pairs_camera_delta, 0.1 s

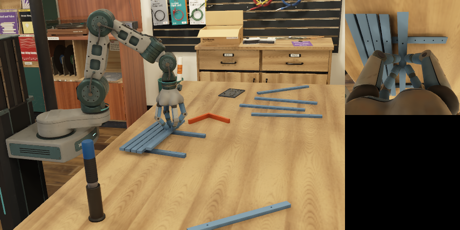R -4 43 1678, 6 95 32, 34 28 -90, 21, tips 0 -20 156, 21 0 156, 0 21 156, -20 0 156. Base. Camera 1400, -5 -94 -32

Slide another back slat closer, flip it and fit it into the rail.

position x=+1 y=+1 z=+1 rotation rx=-0.1 ry=+0.0 rz=+0.0 grip=-15 thumb thumb_x=+0 thumb_y=+9 thumb_z=-4 index index_x=-14 index_y=+0 index_z=-7 middle middle_x=+0 middle_y=-15 middle_z=-7 ring ring_x=+14 ring_y=+0 ring_z=-7 | base forward=+0 left=+0 turn_left=+0.0
